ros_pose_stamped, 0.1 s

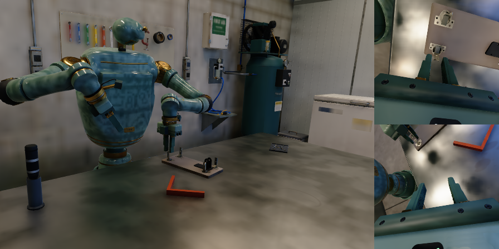R 468 -231 228, -5 59 -81, 95 -21 -21, 49. L 405 57 69, 0 1 -100, 99 15 0, 22. Base. Camera 1355 -698 447, -72 66 -21, 66 75 4
right_pose: {position: {x: 0.4683, y: -0.2313, z: 0.2281}, orientation: {x: -0.761, y: -0.570, z: -0.165, w: 0.262}}
right_gripper: {position: 0.0489}
left_pose: {position: {x: 0.4047, y: 0.0575, z: 0.0687}, orientation: {x: -0.650, y: -0.760, z: -0.002, w: 0.002}}
left_gripper: {position: 0.0225}
base: {forward: 0.0000, left: 0.0000, turn_left: 0.000}

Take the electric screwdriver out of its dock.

right_pose: {position: {x: 0.4648, y: -0.2786, z: 0.2303}, orientation: {x: -0.797, y: -0.546, z: -0.126, w: 0.225}}
right_gripper: {position: 0.0529}
left_pose: {position: {x: 0.4085, y: 0.0668, z: 0.0952}, orientation: {x: -0.647, y: -0.762, z: -0.002, w: 0.002}}
left_gripper: {position: 0.0325}
